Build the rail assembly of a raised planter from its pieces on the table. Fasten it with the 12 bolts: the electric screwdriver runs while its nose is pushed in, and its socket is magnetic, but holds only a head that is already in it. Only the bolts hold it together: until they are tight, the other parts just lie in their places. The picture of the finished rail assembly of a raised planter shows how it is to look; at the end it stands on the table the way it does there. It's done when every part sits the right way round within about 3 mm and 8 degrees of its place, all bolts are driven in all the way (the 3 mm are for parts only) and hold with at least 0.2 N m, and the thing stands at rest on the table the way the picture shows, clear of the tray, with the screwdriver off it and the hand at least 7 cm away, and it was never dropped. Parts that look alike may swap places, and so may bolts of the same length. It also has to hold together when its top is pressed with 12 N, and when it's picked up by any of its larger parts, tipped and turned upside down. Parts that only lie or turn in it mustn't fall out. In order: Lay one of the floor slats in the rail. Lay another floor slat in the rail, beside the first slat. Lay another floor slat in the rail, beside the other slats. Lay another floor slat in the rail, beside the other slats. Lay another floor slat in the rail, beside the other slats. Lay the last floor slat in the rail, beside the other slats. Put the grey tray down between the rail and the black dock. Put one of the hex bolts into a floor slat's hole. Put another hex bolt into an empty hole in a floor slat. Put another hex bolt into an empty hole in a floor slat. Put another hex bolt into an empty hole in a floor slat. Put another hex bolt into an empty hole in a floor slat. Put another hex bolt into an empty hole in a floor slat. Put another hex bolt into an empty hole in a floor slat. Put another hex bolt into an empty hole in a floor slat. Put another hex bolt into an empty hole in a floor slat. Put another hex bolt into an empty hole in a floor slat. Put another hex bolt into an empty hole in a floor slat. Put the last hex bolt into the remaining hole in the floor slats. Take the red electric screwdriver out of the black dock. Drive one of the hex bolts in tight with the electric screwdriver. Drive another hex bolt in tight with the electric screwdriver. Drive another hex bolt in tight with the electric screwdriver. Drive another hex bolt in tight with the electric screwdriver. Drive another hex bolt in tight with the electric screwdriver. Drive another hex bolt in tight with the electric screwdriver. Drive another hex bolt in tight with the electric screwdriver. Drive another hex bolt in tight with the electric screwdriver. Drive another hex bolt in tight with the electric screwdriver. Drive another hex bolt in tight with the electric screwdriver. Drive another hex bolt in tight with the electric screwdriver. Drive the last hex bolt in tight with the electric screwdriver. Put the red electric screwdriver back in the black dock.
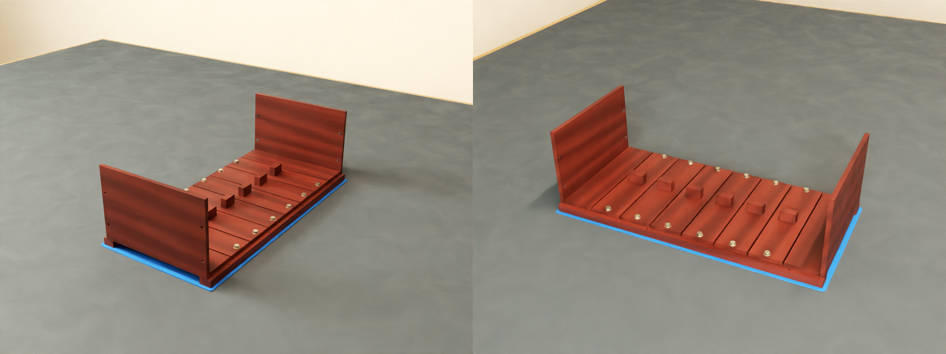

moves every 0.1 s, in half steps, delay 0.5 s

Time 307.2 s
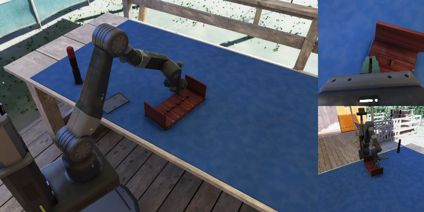C543 R522735527519589542592499460006e453620464

hold
hold
hold
hold
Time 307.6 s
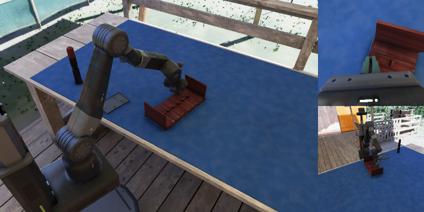C543 R522735527519589541592499460006e453620464

hold
hold
hold
hold
